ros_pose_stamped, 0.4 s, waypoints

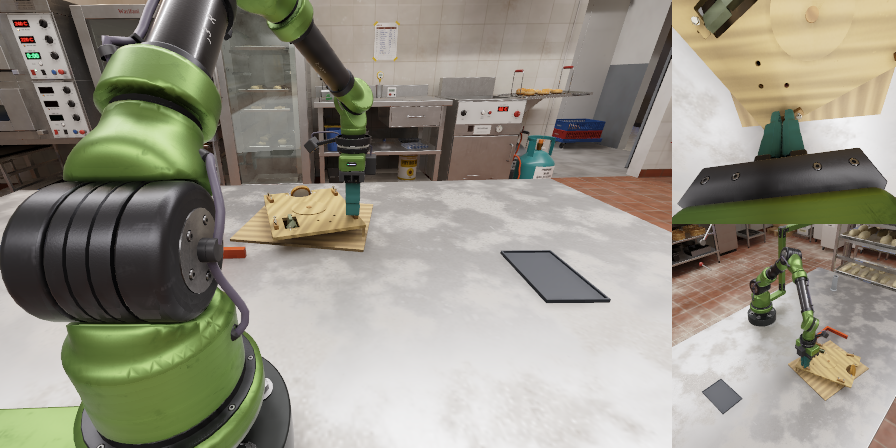R 446 -176 59, -1 0 -100, 99 -14 -1, 6. Camera -174 -122 314, 90 -2 -43, -3 -100 -1
pose: {position: {x: 0.4456, y: -0.1756, z: 0.0587}, orientation: {x: -0.756, y: -0.654, z: 0.004, w: 0.001}}
gripper: {position: 0.0060}

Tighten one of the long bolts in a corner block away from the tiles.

pose: {position: {x: 0.4464, y: -0.1758, z: 0.0587}, orientation: {x: -0.769, y: -0.639, z: 0.001, w: 0.001}}
gripper: {position: 0.0110}
